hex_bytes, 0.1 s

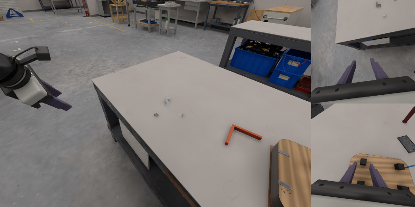R 648 451 193, 47 82 -32, -56 0 -83, 50. L -328 305 369, -3 85 53, 68 41 -61, 57. Base. Camera 562, 0 66 76, 100 0 0

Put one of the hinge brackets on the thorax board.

8018027F58008008008EF8008008008008008008EE800800800
